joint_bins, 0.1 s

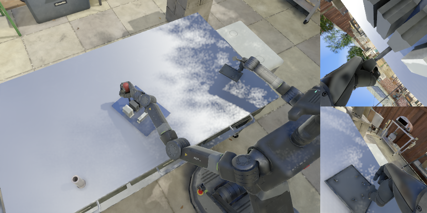R joints 44 37 -33 84 12 -86 73, 593 -379 42, 9 2 -100, 62 -78 4, 6, tips 18 32 107, 18 62 108, 7 44 74, -10 40 66, -21 39 59. L joints 55 25 -26 50 -16 -31 -40, 759 464 142, 49 85 -17, -83 52 19, 0, tips 35 -63 103, 20 -36 71, 5 -34 70, -9 -30 65, -21 -29 64. Torso joints 256. Base. Camera 28 654 1244, 41 -28 -87, -50 -86 4

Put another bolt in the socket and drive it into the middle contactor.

129 124 127 122 124 130 131 15 128 128 128 128 128 128 128 128 128 128 128 128 128 128 128 131 129 127 130 134 124 123 0 128 128 128 128 128 128 128 128 128 128 128 128 128 128 128 128 128 128 128
